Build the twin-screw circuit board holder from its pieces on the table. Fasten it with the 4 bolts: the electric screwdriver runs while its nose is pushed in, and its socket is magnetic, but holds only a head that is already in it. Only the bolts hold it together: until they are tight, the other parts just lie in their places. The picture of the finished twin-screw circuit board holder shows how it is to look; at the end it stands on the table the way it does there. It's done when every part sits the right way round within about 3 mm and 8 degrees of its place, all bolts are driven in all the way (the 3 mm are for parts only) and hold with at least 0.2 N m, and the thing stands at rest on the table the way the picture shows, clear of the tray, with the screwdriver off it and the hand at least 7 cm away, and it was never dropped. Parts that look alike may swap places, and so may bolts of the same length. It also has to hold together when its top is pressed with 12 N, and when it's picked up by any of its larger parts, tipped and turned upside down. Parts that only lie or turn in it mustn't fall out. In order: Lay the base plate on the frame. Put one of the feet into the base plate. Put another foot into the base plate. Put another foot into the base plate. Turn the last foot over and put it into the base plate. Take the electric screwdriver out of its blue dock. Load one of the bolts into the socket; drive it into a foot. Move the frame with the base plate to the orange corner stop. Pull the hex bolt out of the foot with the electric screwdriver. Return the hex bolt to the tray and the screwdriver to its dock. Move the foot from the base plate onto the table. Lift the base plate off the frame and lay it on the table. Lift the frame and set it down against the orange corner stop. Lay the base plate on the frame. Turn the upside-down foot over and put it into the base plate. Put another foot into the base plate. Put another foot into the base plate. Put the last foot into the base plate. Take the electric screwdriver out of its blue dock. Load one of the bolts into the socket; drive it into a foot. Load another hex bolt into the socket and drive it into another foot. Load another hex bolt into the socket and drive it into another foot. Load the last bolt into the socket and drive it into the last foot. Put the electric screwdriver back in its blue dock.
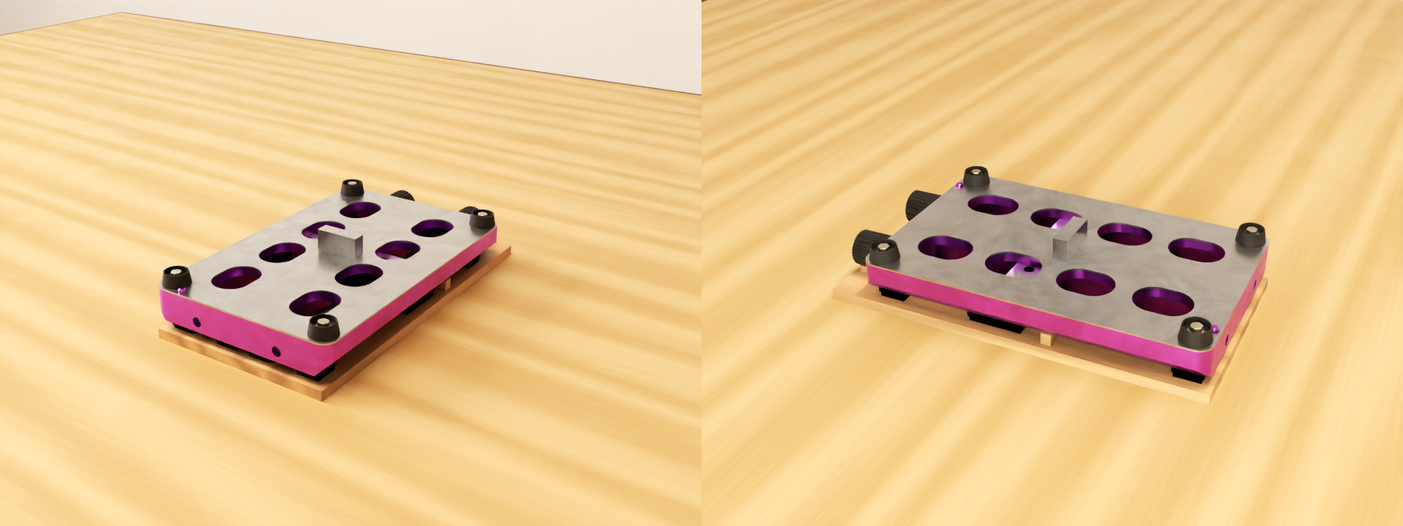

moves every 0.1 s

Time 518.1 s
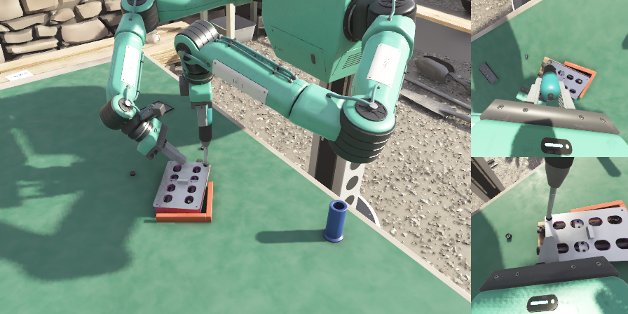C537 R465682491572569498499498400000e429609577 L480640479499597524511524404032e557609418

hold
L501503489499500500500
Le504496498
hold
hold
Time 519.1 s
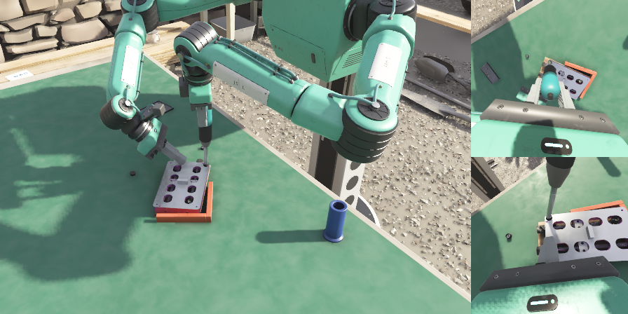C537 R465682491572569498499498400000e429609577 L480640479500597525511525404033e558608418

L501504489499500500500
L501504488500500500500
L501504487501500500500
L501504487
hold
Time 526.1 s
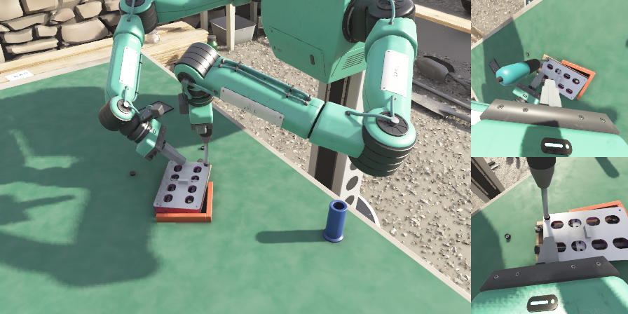C537 R465681490573569498499499400000e429609578 L480642469497592539512539409000e567612415

hold
hold
hold
hold
hold
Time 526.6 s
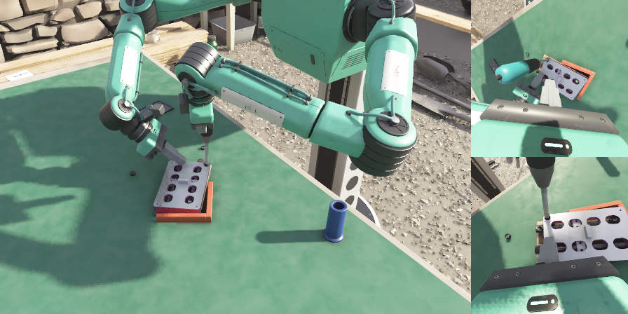C537 R465681490572569498499499400000e429608578 L480642469497592539512539409000e567612415

hold
hold
hold
hold
hold
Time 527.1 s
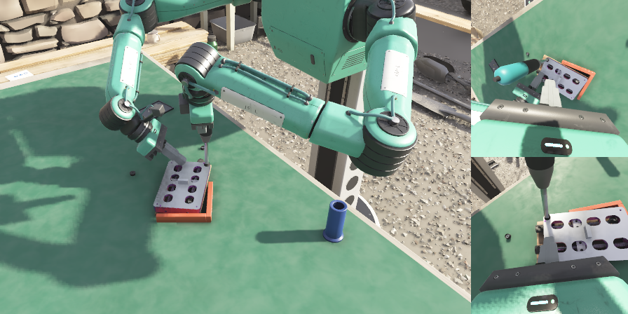C537 R465681490572569498499499400000e429608578 L480642469497592539512539409000e567612415

hold
hold
hold
hold
hold
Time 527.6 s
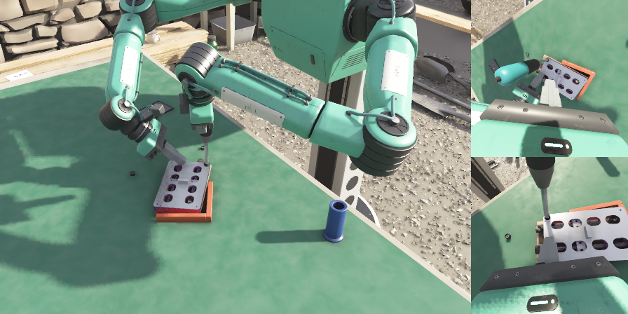C537 R465681490572569498499499400000e429608578 L480642469497592539512539409000e567612415

hold
hold
hold
hold
hold
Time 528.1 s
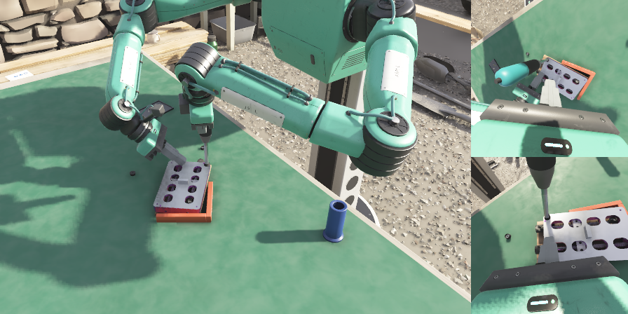C537 R465681490573569498499499400000e429608578 L480642469497592539512539409000e567612415

hold
hold
hold
hold
hold
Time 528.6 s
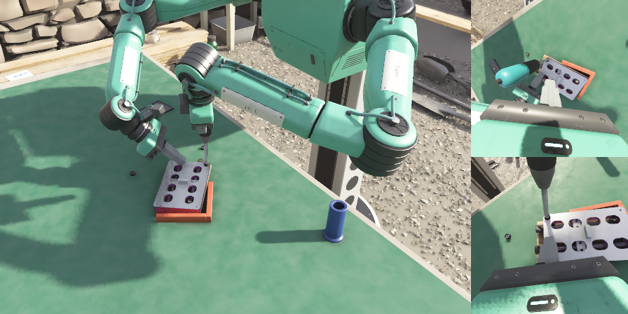C537 R465681490573569498499499400000e429608578 L480642469497592539512539409000e567612415

hold
hold
hold
hold
hold
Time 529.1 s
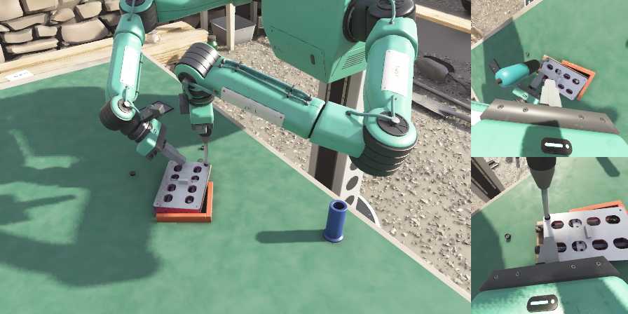C537 R465681490573569498499499400000e429608578 L480642469497592539512539409000e567612415

hold
hold
hold
hold
hold
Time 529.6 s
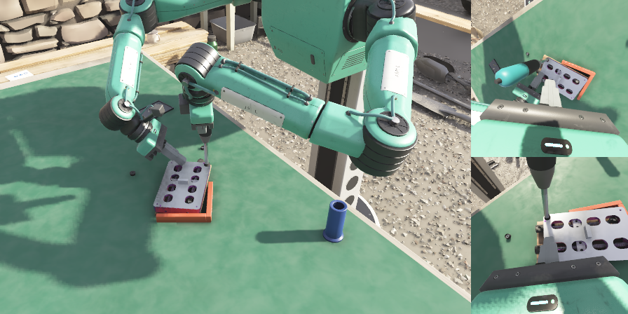C537 R465681490573569498499499400000e429608578 L480642469497592539512539409000e567612415

hold
hold
hold
hold
hold
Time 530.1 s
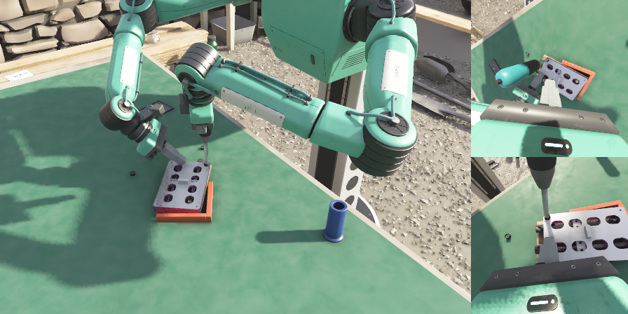C537 R465681490573569498499499400000e429608578 L480642469497592539512539409000e567612415

hold
hold
hold
hold
hold
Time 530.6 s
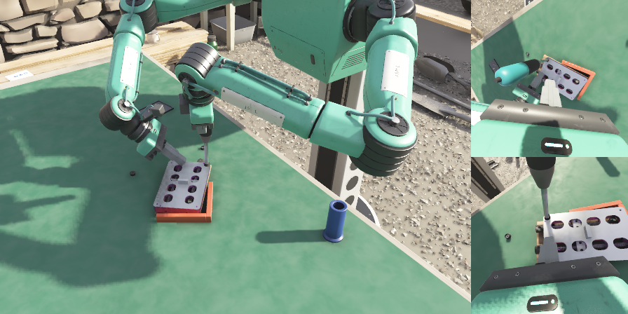C537 R465681490573569498499499400000e429608578 L480642469497592539512539409000e567612415

hold
hold
hold
hold
hold
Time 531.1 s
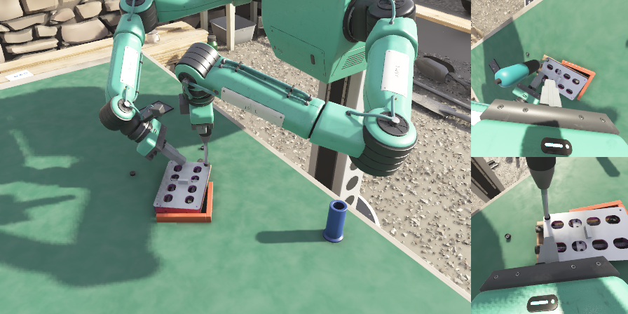C537 R465681490573569498499499400000e429608578 L480642469497592539512539409000e567612415

hold
hold
hold
hold
hold
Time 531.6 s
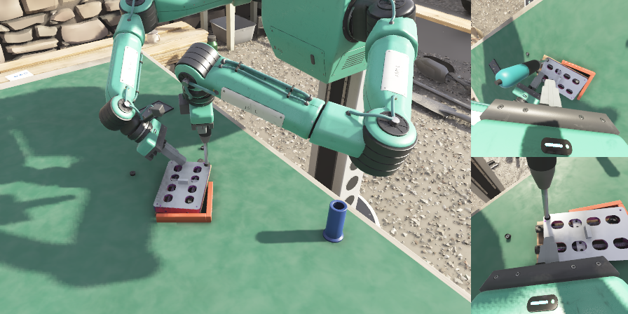C537 R465681490573569498499499400000e429608578 L480642469497592539512539409000e567612415

hold
hold
hold
hold
hold
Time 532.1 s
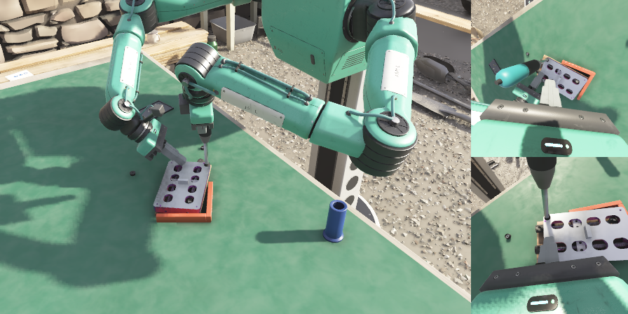C537 R465681490573569498499499400000e429608578 L480642469497592539512539409000e567612415

hold
hold
hold
hold
hold
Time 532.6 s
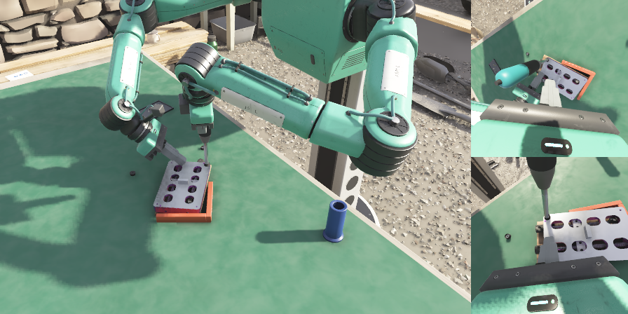C537 R465681490573569498499499400000e429608578 L480642469497592539512539409000e567612415

hold
hold
hold
hold
hold
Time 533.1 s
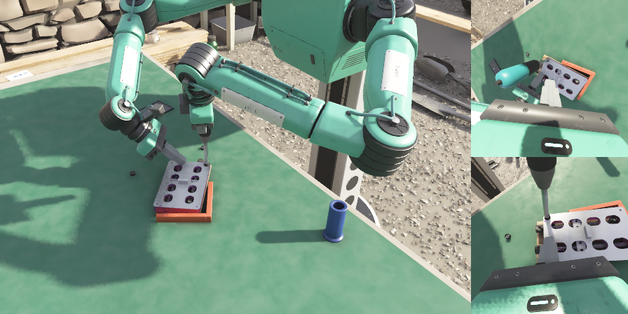C537 R465681490573569498499499400000e429608578 L480642469497592539512539409000e567612415

hold
hold
hold
hold
hold
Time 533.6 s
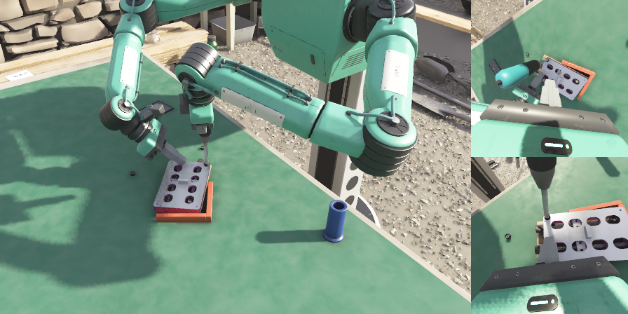C537 R465681490573569498499499400000e429608578 L480642469497592539512539409000e567612415

hold
hold
hold
hold
hold
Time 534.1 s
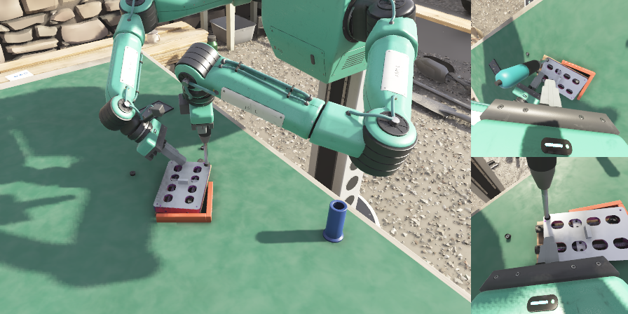C537 R465681490573569498499499400000e429608578 L480642469497592539512539409000e567612415

hold
hold
hold
hold
hold
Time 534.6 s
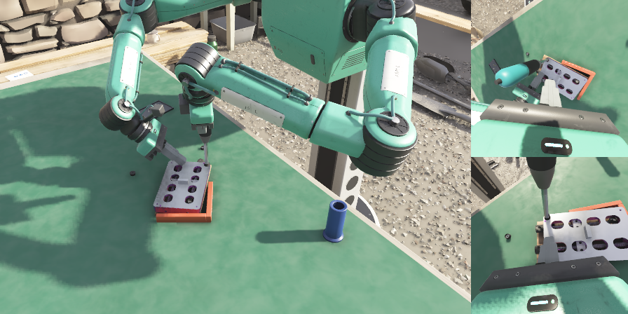C537 R465681490573569498499499400000e429608578 L480642469497592539512539409000e567612415

hold
hold
hold
hold
hold
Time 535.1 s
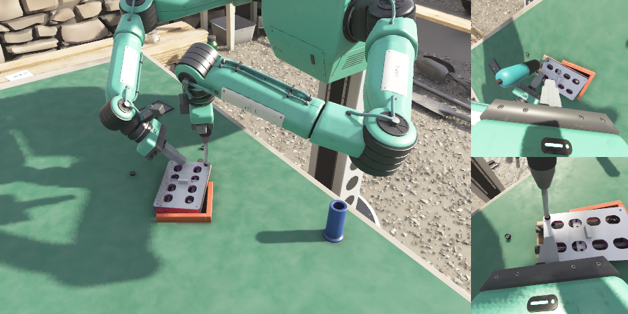C537 R465681490573569498499499400000e429608578 L480642469497592539512539409000e567612415

hold
hold
hold
hold
hold
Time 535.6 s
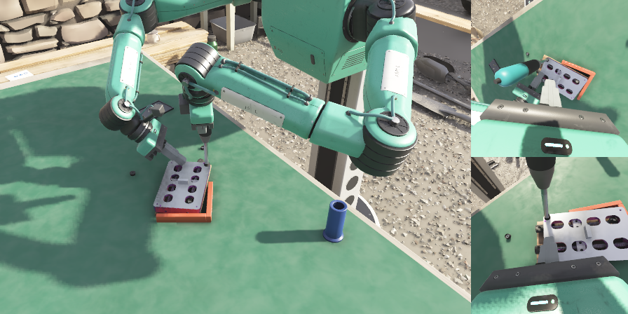C537 R465681490573569498499499400000e429608578 L480642469497592539512539409000e567612415

hold
hold
hold
hold
L500495501499500500540
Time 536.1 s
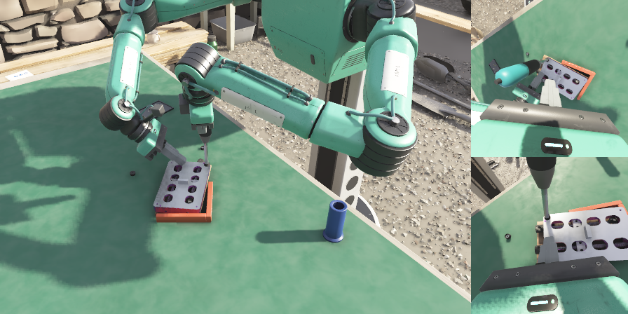C537 R465681490573569498499499400000e429608578 L480642469497592539512539409000e567612415

L500488501498500500540
L500480500497500500540
L500475500496500500524
L500472500496500500500
L500471500495500499500
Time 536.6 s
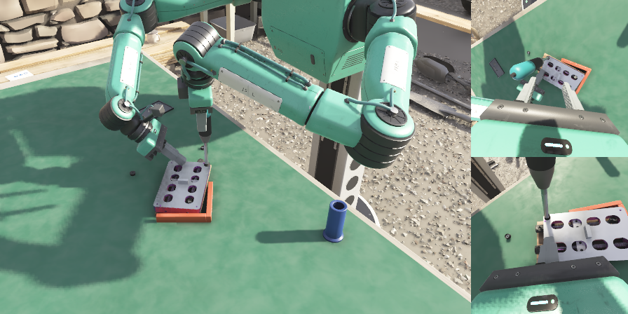C537 R465681490573569498499499400000e429608578 L480632469497594534512534407056e564607415

L500472503495500499500
L500474508494501500500
L502480513493502500500
L503487518492504500505
L502494523492504499500e482483506
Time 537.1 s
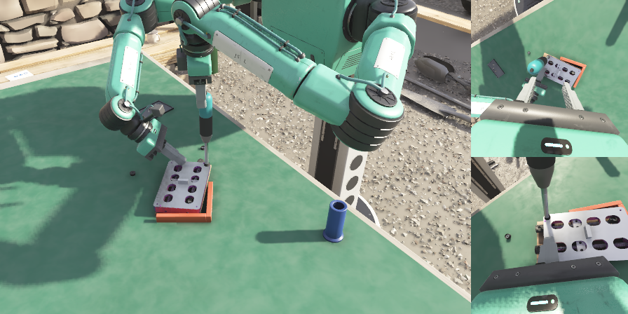C537 R465681490573569498499499400000e429608578 L480621473498597523509523403056e557599417

Re501501498 L501496526492504499500e481476507
L501497525492504500497
L502497521494504500500e485485507
L502500514496503500500
hold
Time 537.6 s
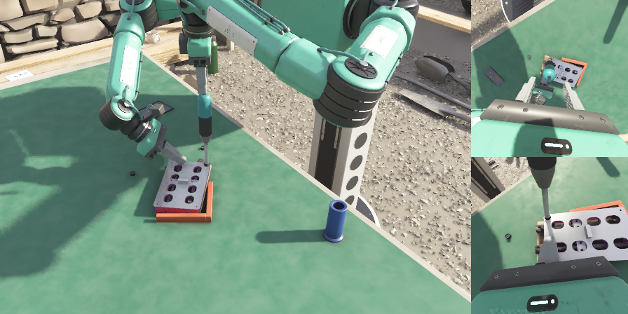C537 R465681490573569498499498400000e429607577 L481619484500599511503511401058e549589420

L501500502500500500500
hold
hold
hold
hold
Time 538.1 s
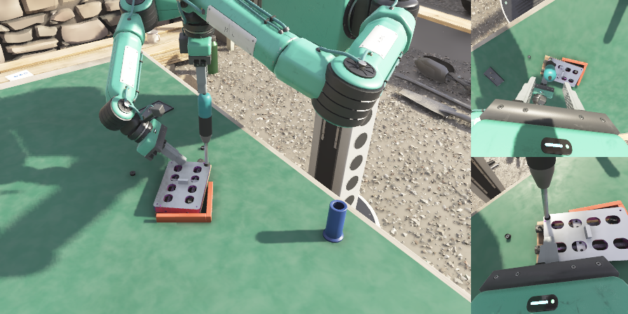C537 R465681490573569498499498400000e429607577 L481619484500599511503511401058e549589420

hold
hold
hold
hold
hold
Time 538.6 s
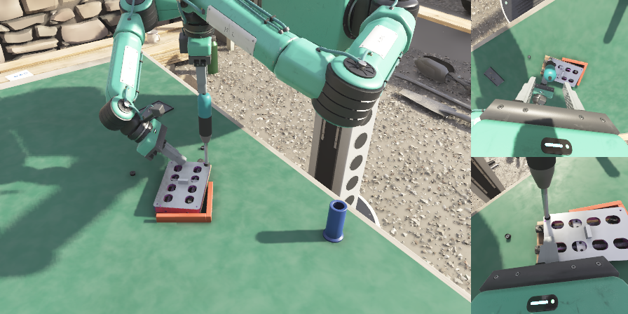C537 R465681490573569498499498400000e429607577 L481619484500599511503511401058e549589421

hold
hold
hold
hold
hold
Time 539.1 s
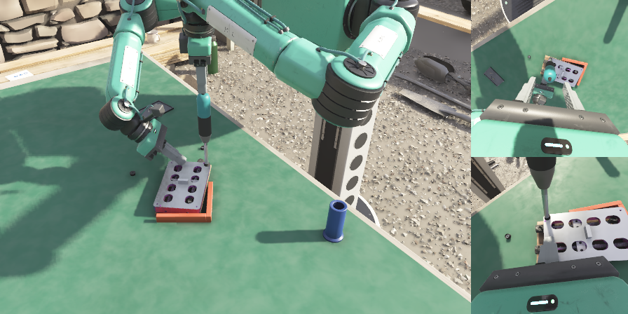C537 R465681490573569498499498400000e429607577 L481619484500599511503511401058e549589420

hold
hold
hold
hold
hold
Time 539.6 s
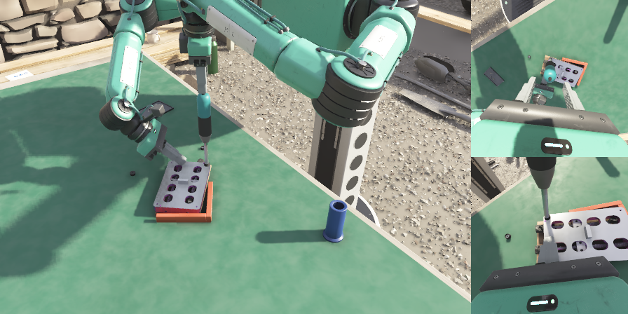C537 R465681490573569498499498400000e429607577 L481619484500599511503511401058e549589420

hold
hold
hold
hold
hold
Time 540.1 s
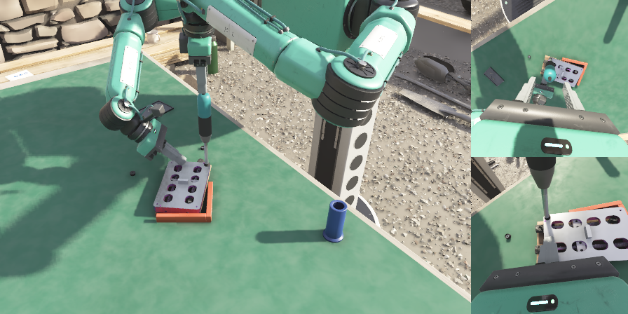C537 R465681490573569498499498400000e429607577 L481619484500599511503511401058e549589420

hold
hold
hold
hold
hold
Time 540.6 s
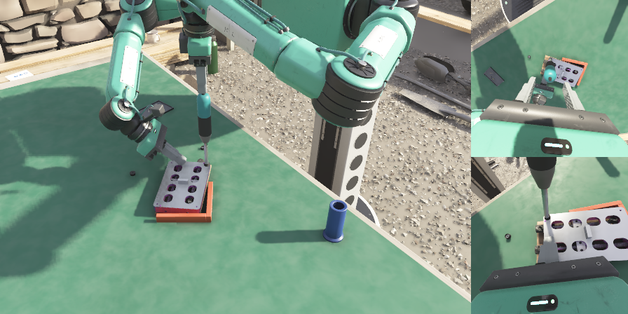C537 R465681490573569498499498400000e429607577 L481619484500599511503511401058e549589421

hold
hold
hold
hold
hold
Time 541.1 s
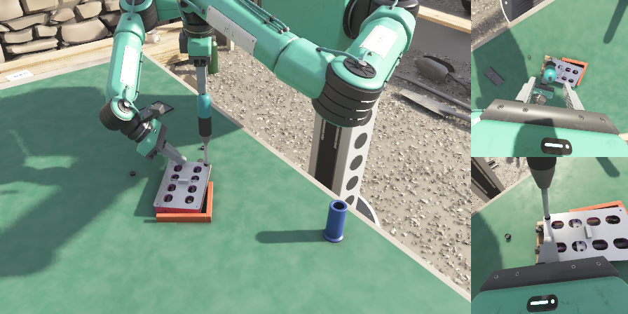C537 R465681490573569498499498400000e429607577 L481619484500599511503511401058e549589421

hold
hold
hold
hold
hold
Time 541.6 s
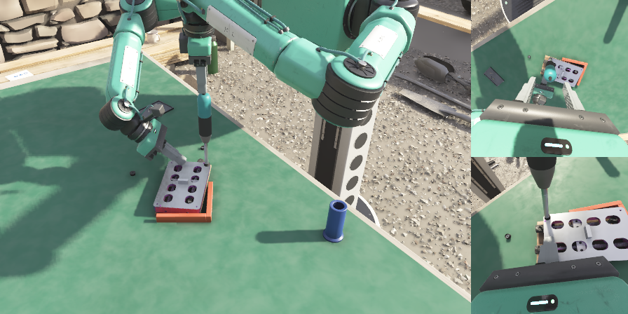C537 R465681490573569498499498400000e429607577 L481619484500599511503511401058e549589421

hold
hold
hold
hold
hold
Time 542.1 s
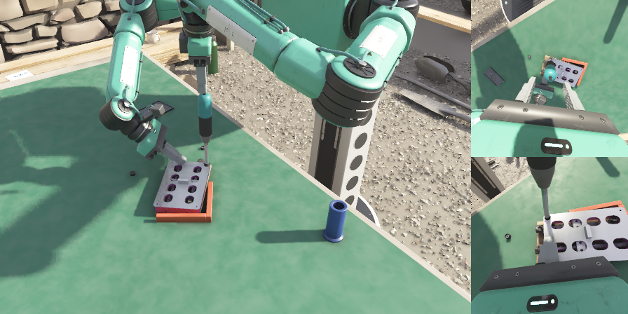C537 R465681490573569498499498400000e429607577 L481619484500599511503511401058e549589421

hold
hold
hold
hold
hold
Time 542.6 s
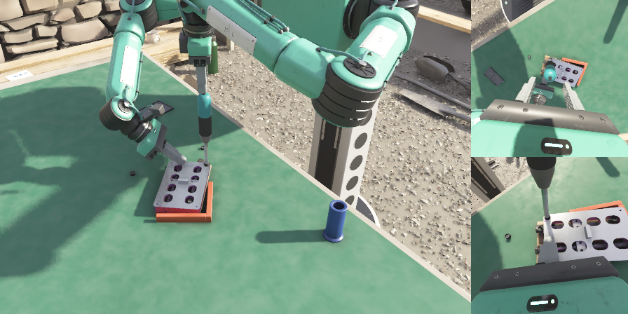C537 R465681490573569498499498400000e429607577 L481619484500599511503511401058e549589421

L501502501500500500496
L501508501
L501513501
L501516502499500499500
L501517502
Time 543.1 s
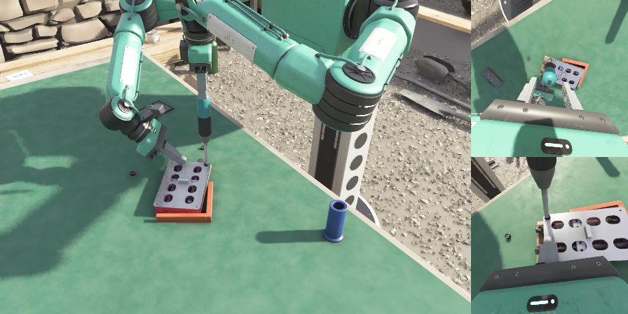C537 R465681490573569498499498400000e429607577 L481625484501599510503510401054e549592420

L500516502
L500516502
L500517502
L501518503
L501517503
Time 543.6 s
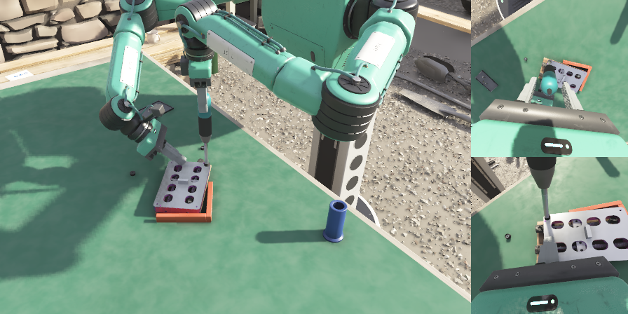C537 R465681490573569498499498400000e429607577 L481634485502599510503510401054e549597421

L500516503
L500517503
L500516503
L500514502
L500510502
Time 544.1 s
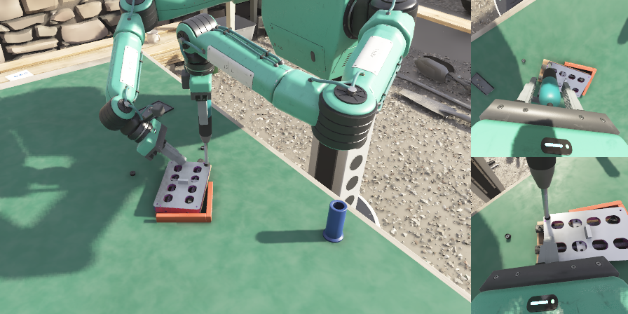C537 R465681490573569498499498400000e429607577 L481643486502600510503510401054e549602421

L501504501
hold
hold
hold
hold
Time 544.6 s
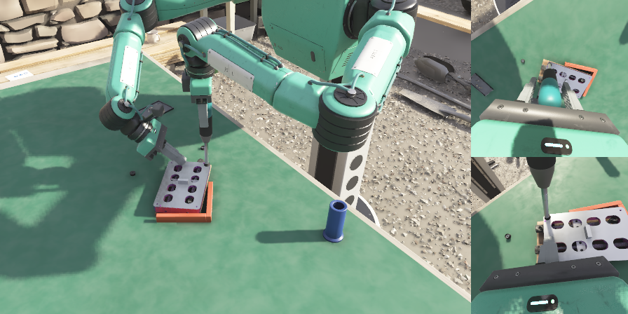C537 R465681490573569498499498400000e429607577 L481644486501600510503510401054e549603421

hold
hold
hold
hold
hold
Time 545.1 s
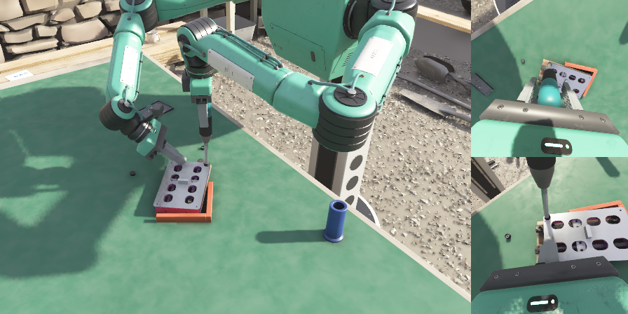C537 R465681490573569498499498400000e429607577 L481644486501600510503510401054e549603421

hold
hold
hold
hold
hold
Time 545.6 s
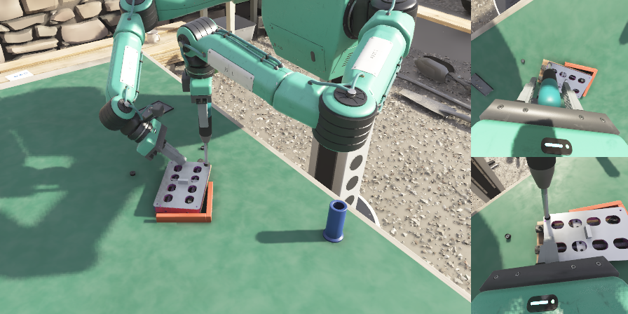C537 R465681490573569498499498400000e429607577 L481644486501600510503510401054e549603421

hold
hold
hold
hold
hold
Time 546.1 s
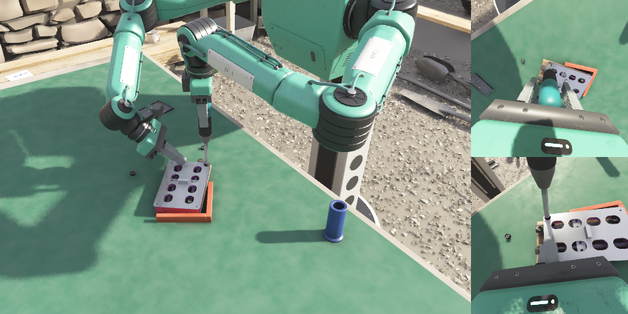C537 R465681490573569498499498400000e429607577 L481644486501600510503510401054e549603421

hold
hold
hold
hold
hold
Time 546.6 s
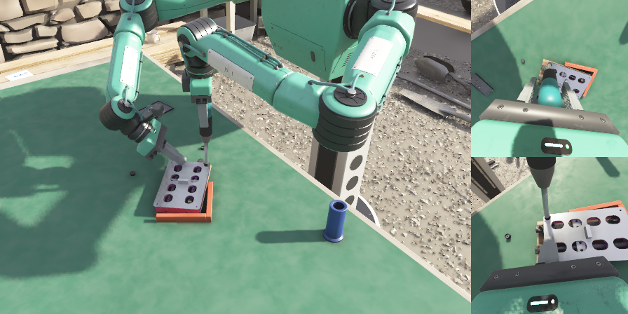C537 R465681490573569498499498400000e429607577 L481644486501600510503510401054e549603421

hold
hold
hold
hold
hold
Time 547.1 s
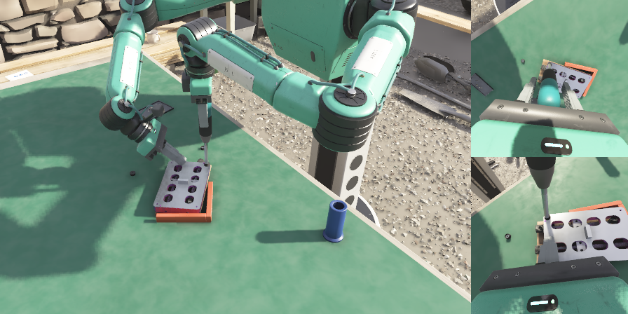C537 R465681490573569498499498400000e429607577 L481644486501600510503510401054e549603421

hold
hold
hold
hold
hold
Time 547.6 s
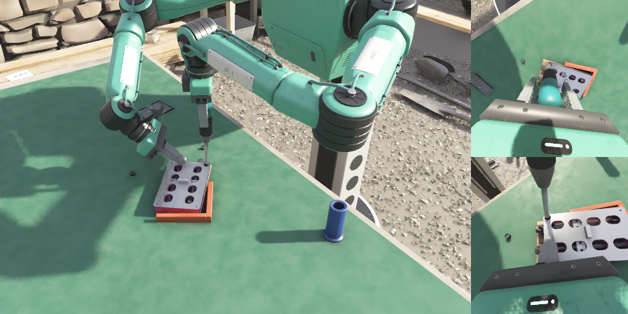C537 R465681490573569498499498400000e429607577 L481644486501600510503510401054e549603421

hold
hold
hold
hold
hold
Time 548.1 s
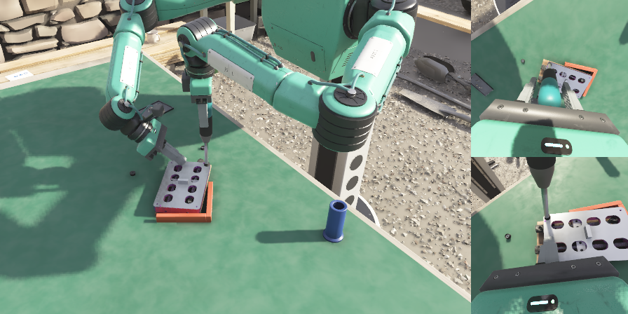C537 R465681490573569498499498400000e429607577 L481644486501600510503510401054e549603421

hold
hold
hold
L500499501500500500460
L500499501500500500460
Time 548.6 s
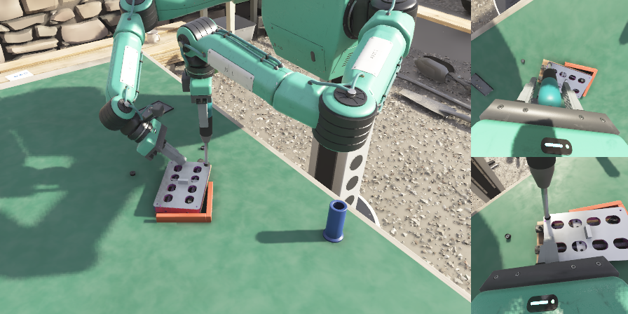C537 R465681490573569498499498400000e429607577 L481644486501600510503510401048e549603421

L501499501500500500460
L501499501500500500490
L501499501501500500490
L501499501501500500490
L501499501500500500500
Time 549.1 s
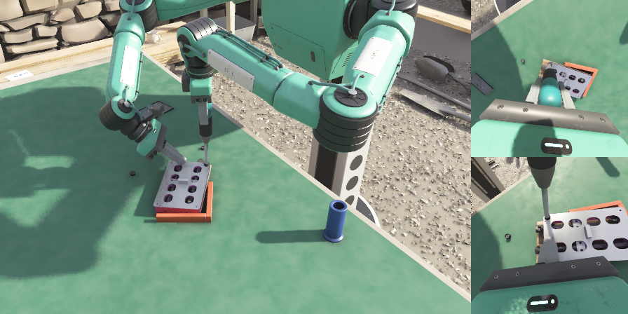C537 R465681490573569498499499400000e429607577 L481644486501599510503510401033e550603421

hold
hold
hold
hold
hold
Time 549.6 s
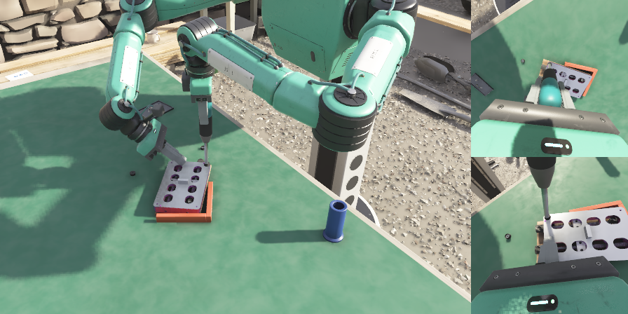C537 R465681490573569498499498400000e429607577 L481644486501600510503510401033e549603421

hold
hold
hold
hold
hold
